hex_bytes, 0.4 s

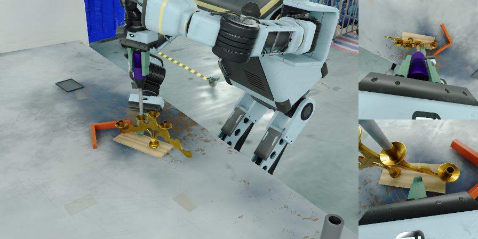R -126 657 1112, -18 71 -68, -97 0 26, 0. L -115 423 1076, 0 100 0, -80 0 61, 36. Base. Camera 1442, 0 48 88, 100 -1 0

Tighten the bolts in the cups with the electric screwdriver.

800800800800800800FFF7FF80280F800800800FF3800800800
